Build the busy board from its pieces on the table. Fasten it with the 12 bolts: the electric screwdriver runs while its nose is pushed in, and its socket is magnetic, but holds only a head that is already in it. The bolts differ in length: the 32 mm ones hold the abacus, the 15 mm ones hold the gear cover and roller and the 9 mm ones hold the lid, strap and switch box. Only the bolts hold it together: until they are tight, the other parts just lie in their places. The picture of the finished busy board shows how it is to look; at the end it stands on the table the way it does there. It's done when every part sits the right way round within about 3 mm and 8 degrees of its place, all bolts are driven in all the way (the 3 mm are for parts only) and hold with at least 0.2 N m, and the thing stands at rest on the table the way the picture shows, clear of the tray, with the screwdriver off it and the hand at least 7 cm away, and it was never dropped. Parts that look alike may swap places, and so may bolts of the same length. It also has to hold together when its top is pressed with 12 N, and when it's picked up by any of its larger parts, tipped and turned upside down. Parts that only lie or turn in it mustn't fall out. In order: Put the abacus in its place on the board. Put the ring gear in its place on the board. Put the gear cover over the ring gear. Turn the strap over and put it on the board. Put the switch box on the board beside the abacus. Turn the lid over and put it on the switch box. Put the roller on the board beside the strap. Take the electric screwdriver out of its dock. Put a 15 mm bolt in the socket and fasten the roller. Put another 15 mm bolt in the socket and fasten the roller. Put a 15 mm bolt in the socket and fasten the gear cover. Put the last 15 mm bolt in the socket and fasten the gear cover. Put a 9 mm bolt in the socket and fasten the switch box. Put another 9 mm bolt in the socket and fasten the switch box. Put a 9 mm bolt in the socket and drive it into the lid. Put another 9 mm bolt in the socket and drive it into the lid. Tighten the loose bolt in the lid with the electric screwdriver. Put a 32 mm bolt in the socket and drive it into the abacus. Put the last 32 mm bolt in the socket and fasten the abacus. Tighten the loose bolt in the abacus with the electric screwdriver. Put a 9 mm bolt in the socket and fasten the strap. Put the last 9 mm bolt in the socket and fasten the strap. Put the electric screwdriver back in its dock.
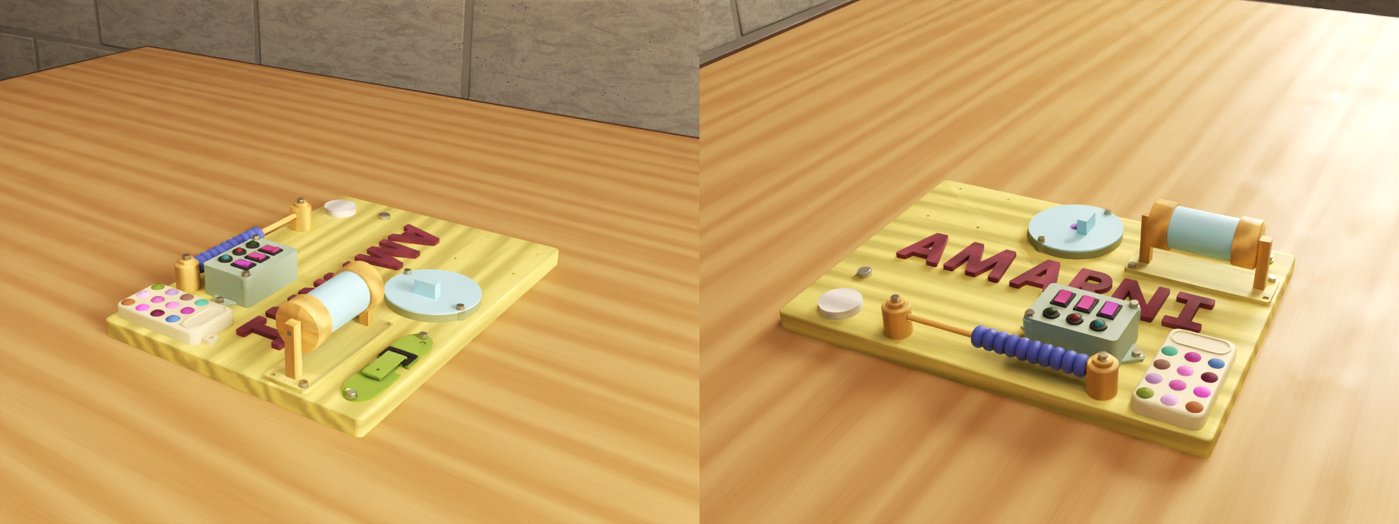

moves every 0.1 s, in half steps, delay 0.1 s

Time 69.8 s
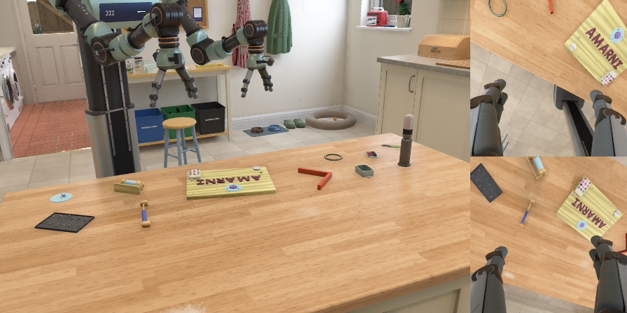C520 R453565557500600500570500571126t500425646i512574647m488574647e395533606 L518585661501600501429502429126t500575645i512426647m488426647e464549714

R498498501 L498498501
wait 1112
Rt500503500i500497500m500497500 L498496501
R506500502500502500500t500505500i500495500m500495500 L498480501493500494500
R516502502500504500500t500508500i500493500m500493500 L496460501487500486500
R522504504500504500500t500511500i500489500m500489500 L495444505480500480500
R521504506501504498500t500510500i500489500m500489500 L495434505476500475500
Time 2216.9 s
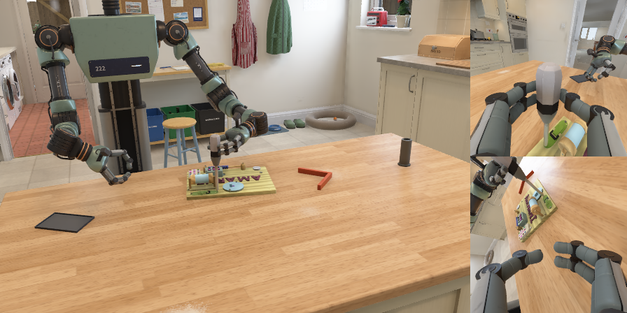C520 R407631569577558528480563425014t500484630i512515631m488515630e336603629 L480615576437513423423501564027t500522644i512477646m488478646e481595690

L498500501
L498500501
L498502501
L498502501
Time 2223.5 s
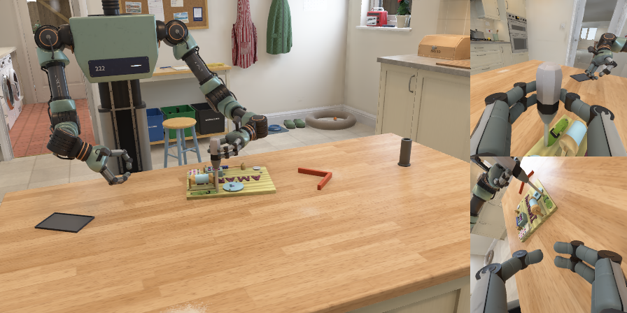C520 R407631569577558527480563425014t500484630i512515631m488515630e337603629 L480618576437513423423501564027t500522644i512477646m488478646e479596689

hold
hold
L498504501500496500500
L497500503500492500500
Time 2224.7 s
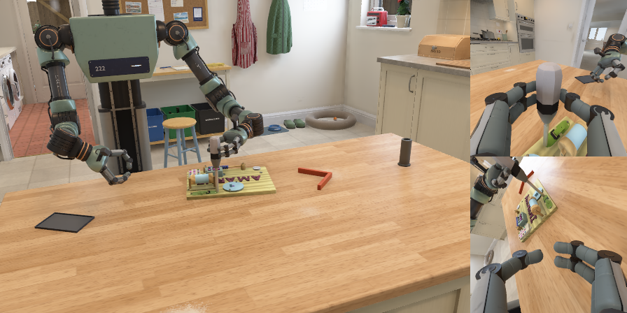C520 R407631569577558527480563425014t500484630i512515631m488515630e336603629 L480617576443513419418501558027t500522644i512477646m488477646e479596694

L499496502500502500500
L498494501500496500500
L495494503500494500500
L495494503498492499500
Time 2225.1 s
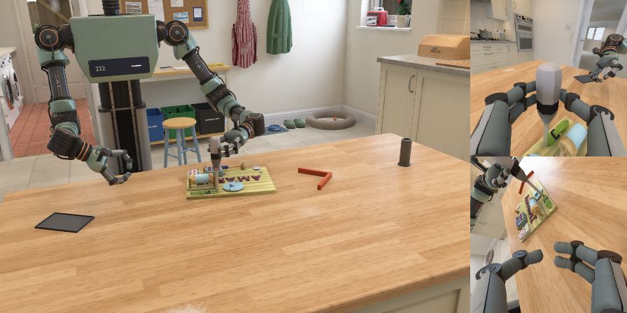C520 R407631569577558528480563425014t500484630i512515631m488515630e336603629 L480617576443513419419500558027t500522644i512477646m488477646e479596693

L498494501498496499500
L498492501500504500500
L498492499500508500500
L500494500500508500500
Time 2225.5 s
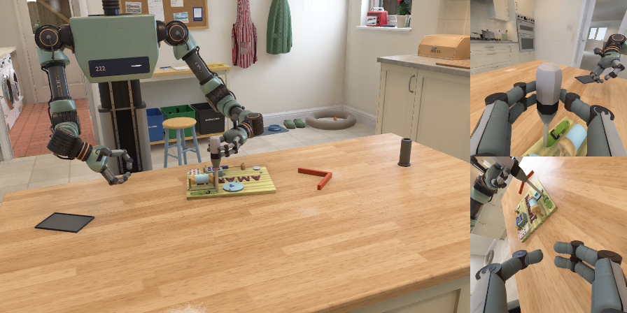C520 R407631569577558528480563425014t500484630i512515631m488515630e336603629 L480617576443513419418501558027t500522644i512477646m488477646e479596694

L498496501500502500500
L497496503500496500500
L497494503500494500500
L497494503500492500500
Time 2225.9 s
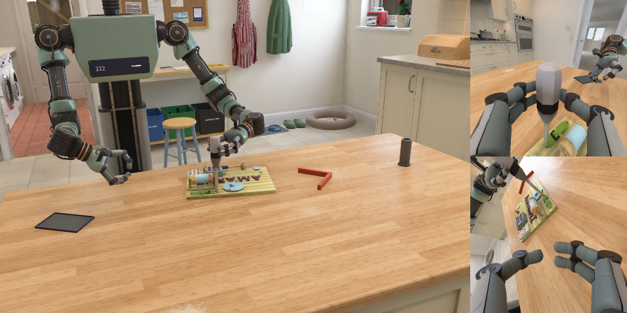C520 R407631569577558528480563425014t500484630i512515631m488515630e336603629 L480616576443513419419500558027t500522644i512477646m488477646e479596693

L498492501498496499500
L498492501498504499500
hold
hold
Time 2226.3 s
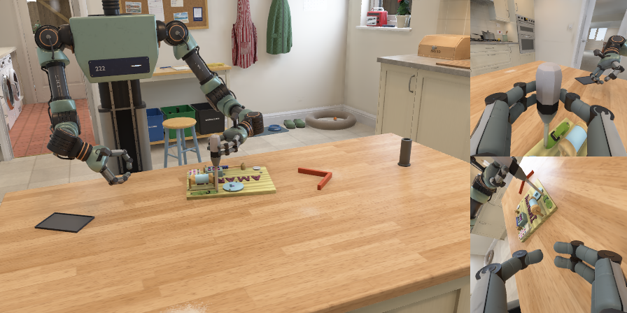C520 R407631569577558528480563425014t500484630i512515631m488515630e336603629 L480616576443513419418501558027t500522644i512477646m488477646e479596694

hold
hold
hold
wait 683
R498490501t500497500i500503500m500503500 L498488501
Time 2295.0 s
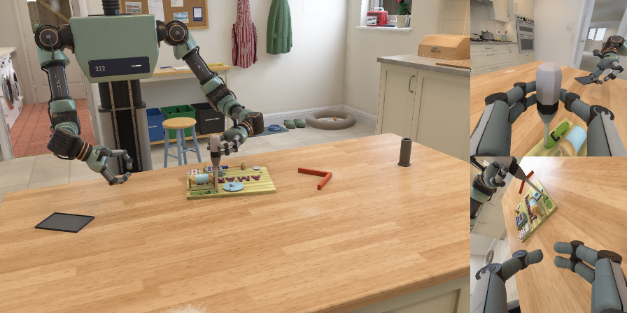C520 R407631569577558528480563425014t500484630i512515631m488515630e336603629 L480616576443513419418501558027t500522644i512477646m488477646e479596694

R498476501 L497470503
R498460501t500492500i500508500m500508500 L497448503
R497446503t500493500i500507500m500507500 L498426501
R497440503t500494500i500506500m500507500 L509416505500498500500
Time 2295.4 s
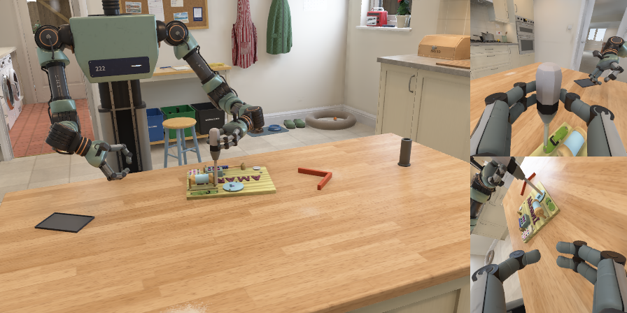C520 R407625569577558527480562425024t500479630i512520631m488520631e337603629 L480608576443513419418501558027t500522644i512477646m488477646e481595696

R497440503t500492501i500508500m500508500 L528420510500494500500
R497440503t500495500i500505500m500505500 L550436515500490500500
R499440502t500490504i500511504m500510504 L569458521500486500500
R499446502t500496500i500504500m500504500 L581476524500484500500t500469485
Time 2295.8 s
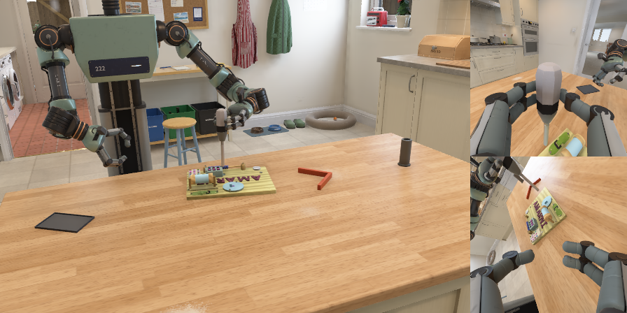C520 R407612570577558527480562425040t500471630i512528631m488528631e338602627 L488593578447513416415501553027t500522644i512477646m488477646e491587701

R499456502t500494504i500509507m500509507 L586486525500482500500
R498472501t500495505 L588486526501482498500
L586482525501482498500
R496496501 L586480527500482500500
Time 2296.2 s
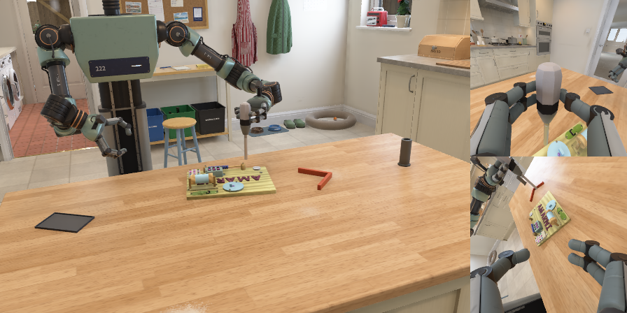C520 R407605570577558527480563425057t500463635i512537638m488537638e339601625 L508590583459514410409501542027t500522644i512477646m488477646e500576708

L583482528500482500500
L584484527501482498500
L583484524501482498500
Rt500499500 L579484523500482500500
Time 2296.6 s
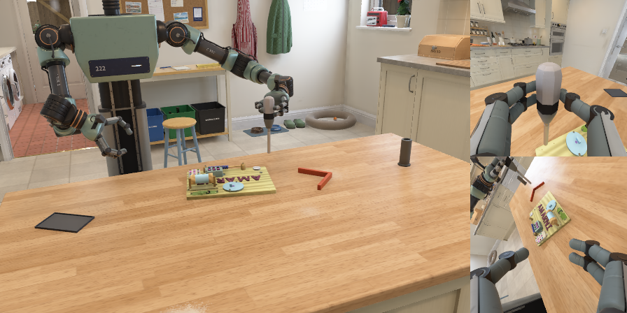C520 R407605570577558528480563425059t500462637i512538639m488538638e339601625 L528587588472515405404501529027t500522644i512477646m488477646e505566712

L574484524500484500500
L563486521501486498500
L545488516499490498500
L524490511498494499500
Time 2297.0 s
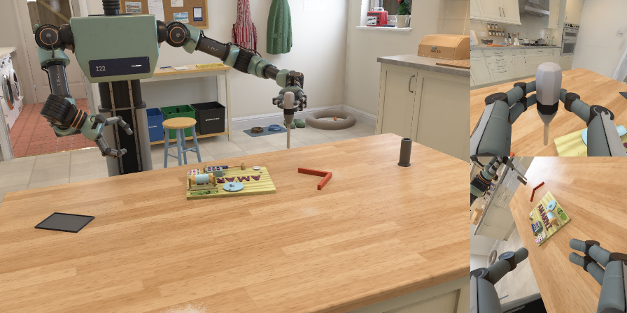C520 R407605569577558528480563425060t500461637i512538639m488538638e339601625 L544585592482515403402501518027t500522644i512477646m488477646e508560712

hold
hold
L495496503
hold
hold
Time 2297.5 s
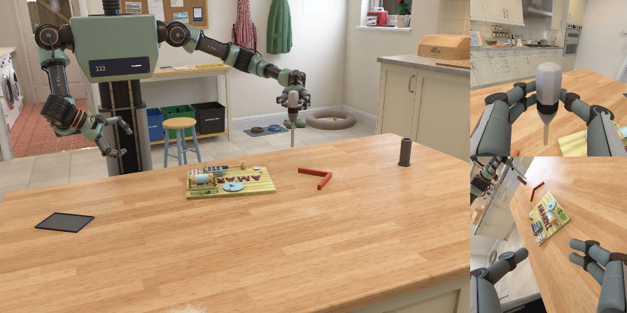C520 R407605569577558528480563425060t500461637i512538639m488538638e339601625 L546585593484515402401501517027t500522644i512477646m488477646e508560712

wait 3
B500502500
B500508500
B500516500
B500525501
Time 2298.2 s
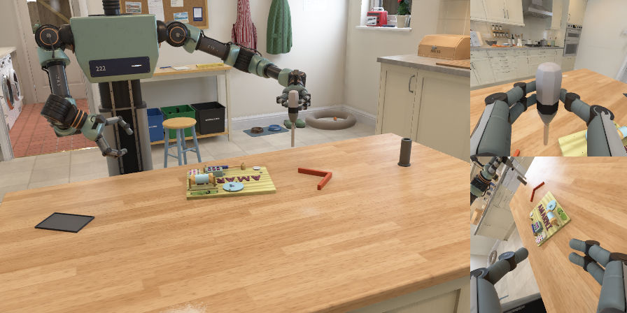C520 R408605570577557528480563425060t500461637i512538639m488538638e340601625 L547584593484515402401501517027t500522644i512477646m488477646e510560713

B500533501
B500541501
B500548501
B500553501
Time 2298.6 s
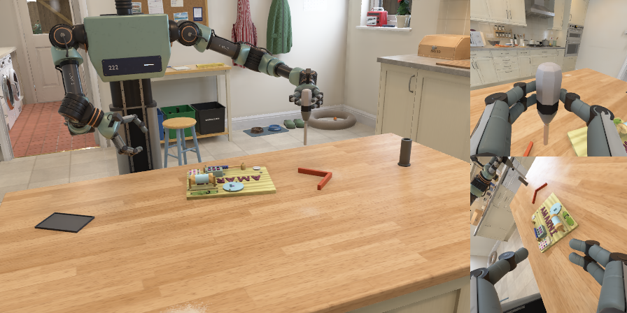C520 R421605574577557528480563425060t500461637i512538639m488538638e353601629 L560585598484515402401501516027t500522644i512477646m488477646e523560717

B500559501
B500563501
B500566501
B500567502
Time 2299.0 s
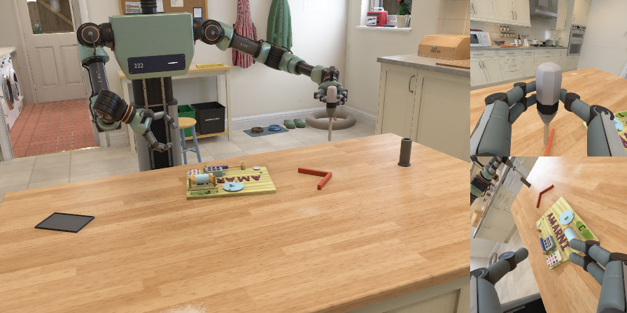C520 R446605583577557528481563425060t500461637i512538639m488538638e378601638 L585585607484515402401501516027t500522644i512477646m488477646e547560726

B499569502
B499570501
B500570501
B500566501
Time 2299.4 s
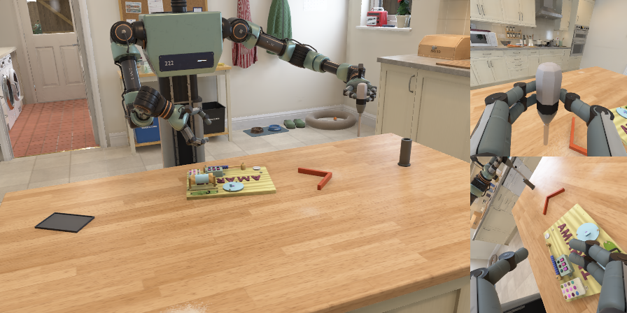C520 R475605593577557528481563424060t500461637i512538639m488538638e406601648 L614585618485515402401501516027t500522644i512477646m488477646e575560737

B500564502
B500560501
B500554501
B500548501
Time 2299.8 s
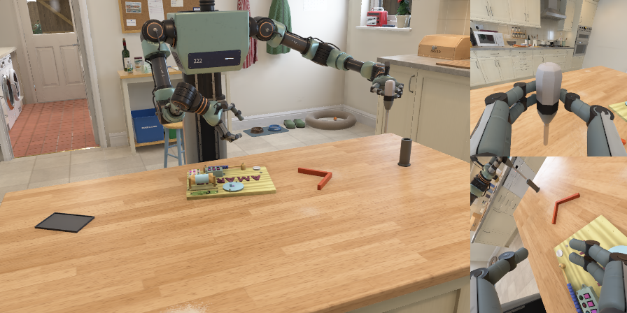C520 R503605603576558529481563424060t500461637i512538639m488538638e433601657 L641585628485515402401501515027t500522644i512477646m488477646e601560747

B500542501
B500534501
B500526500
B500518500
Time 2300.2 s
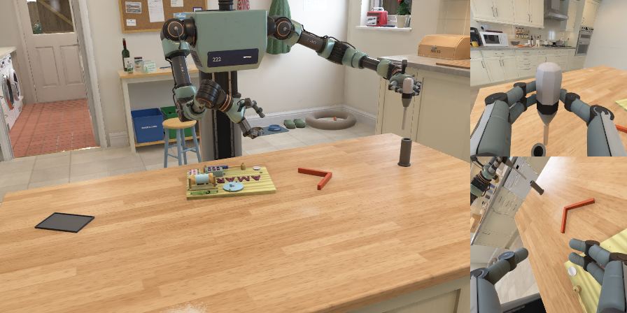C520 R521605609576558529481562424060t500461637i512538639m488538638e451601663 L659585635485515402401501515027t500522644i512477646m488477646e619560754

B500509500
hold
hold
hold
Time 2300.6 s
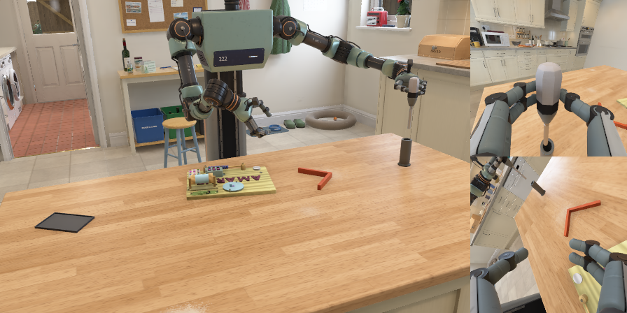C520 R525605611576558529481563424060t500461637i512538639m488538638e455601665 L664585637485515402401501515027t500522644i512477646m488477646e624560755

hold
hold
hold
hold
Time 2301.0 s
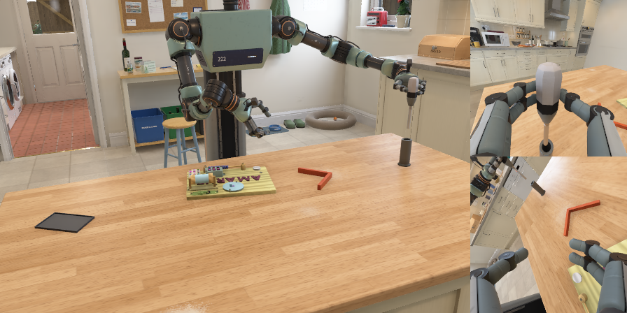C520 R525605611576558529481563424060t500461637i512538639m488538638e455601665 L663585637485515402401501515027t500522644i512477646m488477646e623560755

hold
hold
hold
hold
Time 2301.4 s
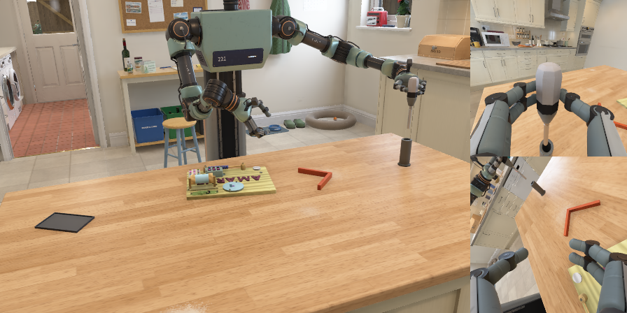C520 R525605611577558529481563424060t500461637i512538639m488538638e455601665 L663585636485515402401501515027t500522644i512477646m488477646e624560755

hold
hold
L496496501
L493506496
L489516493500502500500
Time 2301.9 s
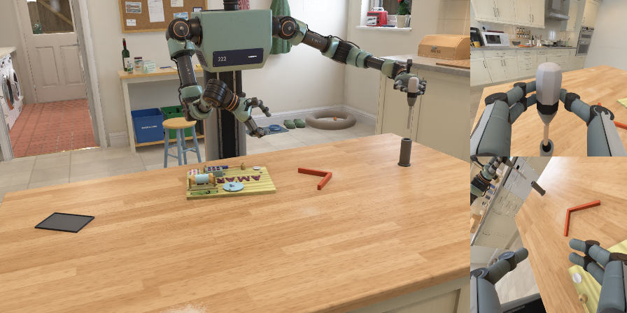C520 R525605611577558529481563424060t500461637i512538639m488538638e455601665 L663585636485515402401501515027t500522644i512477646m488477646e623560755

L490518491
L492514492
L493506496
hold
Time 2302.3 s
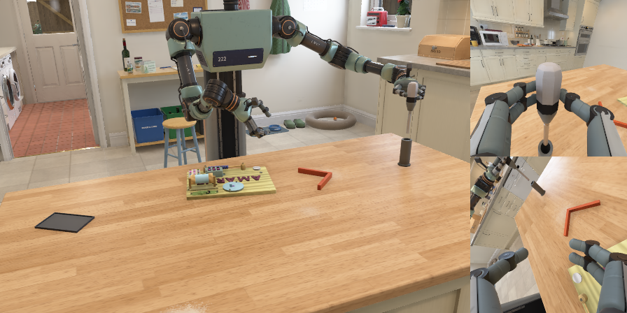C520 R525605611576558529481563424060t500461637i512538639m488538638e455601665 L662589634484515402401501516027t500522644i512477646m488477646e621566752

hold
hold
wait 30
L497502503
L497514503
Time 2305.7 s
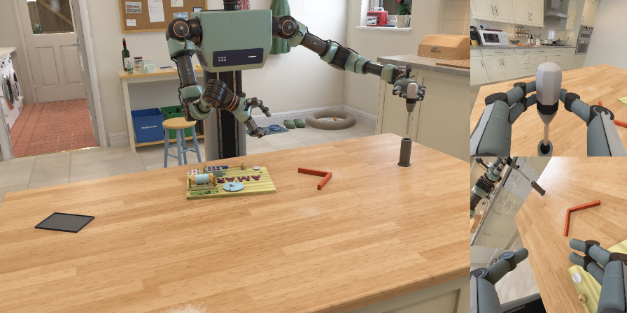C520 R525605611577558529481563424060t500461637i512538639m488538638e455601665 L662590634484515402401501516027t500522644i512477646m488477646e621566752

L498522501
L498526501
L495530503
L495534503
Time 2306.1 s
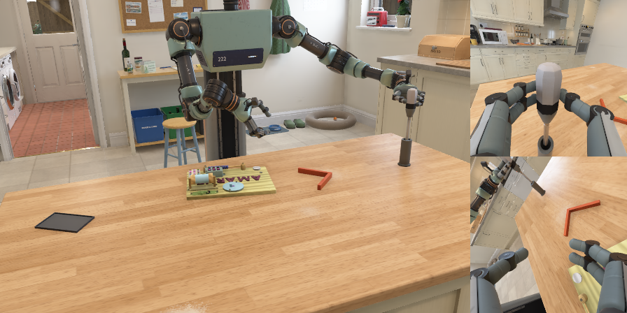C520 R525605611576558529481563424060t500461637i512538639m488538638e455601665 L662596634485515402401501516027t500522644i512477646m488477646e620570750

L498540501
L498550501
L496556501
L496558501
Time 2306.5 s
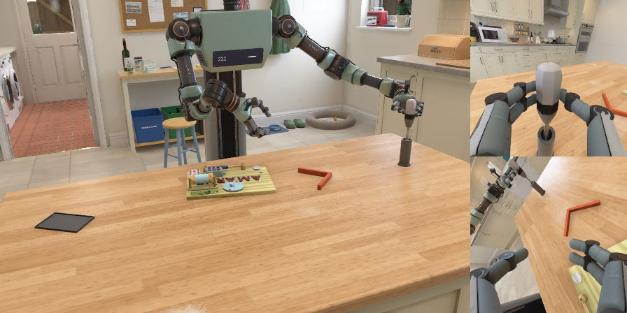C520 R525605611577558529481563424060t500461637i512538639m488538638e455601665 L662607634484515402401501516027t500522644i512477646m488477646e616576745

L498550501
L497538503
L497520503
L495506503
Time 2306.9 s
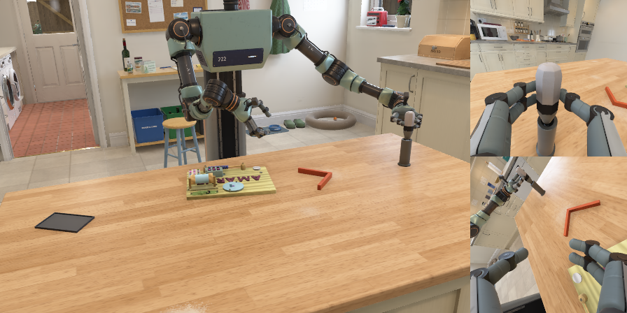C520 R525605611576558529481563424060t500461637i512538639m488538638e456601665 L662618634484515402401501516027t500522644i512477646m488477646e613581738

L498496501
hold
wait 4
L498496501
L496500501
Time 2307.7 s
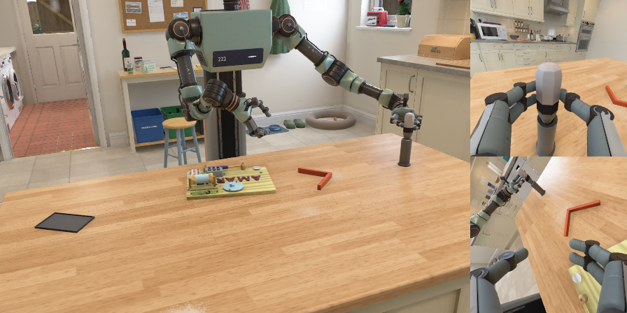C520 R525605611577558529481563424060t500461637i512538639m488538638e456601665 L662618634485515402401501516027t500522644i512477646m488477646e613581737

L496502501
L498502501
L497502503
L497504503
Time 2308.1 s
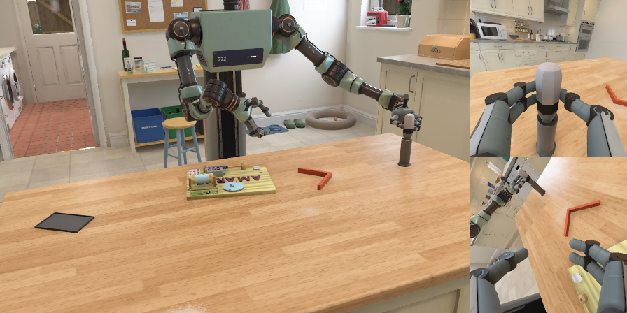C520 R525605611577558529481563424060t500461637i512538639m488538638e456601665 L662619634485515402401501516027t500522644i512477646m488478646e612581736

L498506501
L498496501
hold
hold
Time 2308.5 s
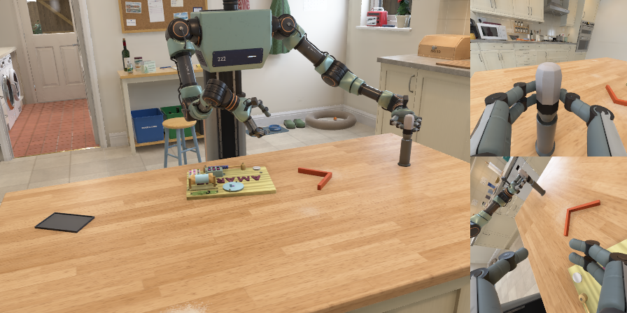C520 R525605611577558529481563424060t500461637i512538639m488538638e456601665 L662620634485515402401501516027t500522644i512477646m488477646e612582736

hold
hold
hold
hold
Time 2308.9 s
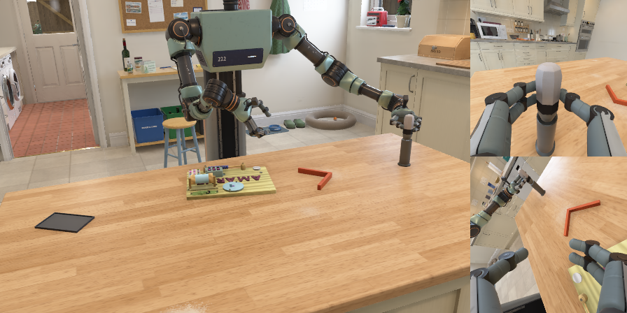C520 R525605611577558529481563424060t500461637i512538639m488538638e456601665 L662620634485515402401501516027t500522644i512477646m488478646e612582736

hold
Lt500475488i500521492m500521492
Lt500490497i500508498m500508498
Lt500501500i500499500m500499500
Lt500502500i500498500m500498500
Lt500502500i500498500m500498500
hold
Lt500502500i500497500m500497500
L497496505t500507500i500494500m500494500
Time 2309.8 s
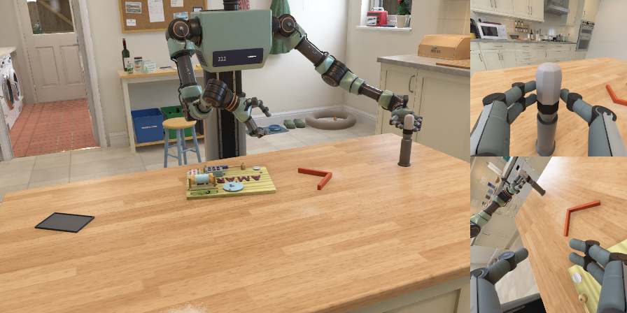C520 R525605611577558529481563424060t500461637i512538639m488538638e456601665 L662620634485515402401501516034t500525645i512474647m488475647e612582736

L499496512
L503494528t500505501
L505490545
L507488560m500499500
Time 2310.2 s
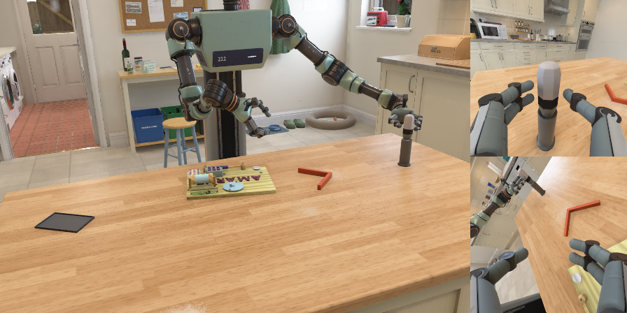C520 R525605611577558529481563424060t500461637i512538639m488538638e456601665 L663619638485515402401501516046t500532645i512469647m488469647e613581739

L508488562
L507488552
L503490536
L499494518
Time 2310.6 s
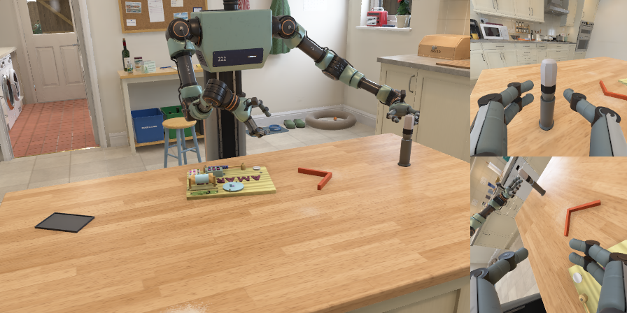C520 R525605611577558529481563424060t500461637i512538639m488538638e456601665 L665617650485515402401501516046t500532646i512469647m488469647e615577749

hold
hold
hold
hold
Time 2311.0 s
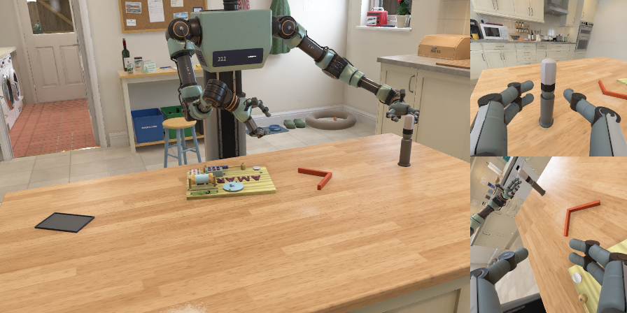C520 R525605611577558529481563424060t500461637i512538639m488538638e456601665 L665617651485515402401501516046t500532646i512469647m488469647e615576751

hold
hold
hold
hold
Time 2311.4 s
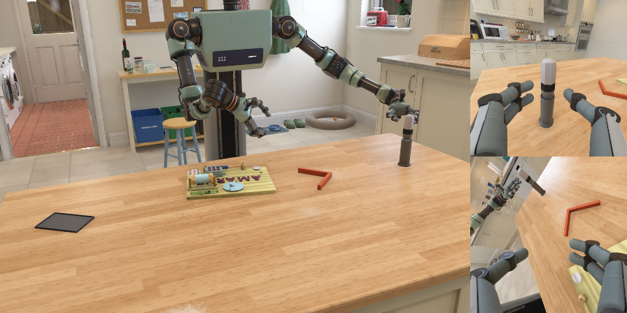C520 R525605611577558529481563424060t500461637i512538639m488538638e456601665 L665617651485515402401501516046t500532646i512469647m488469647e615576751

done
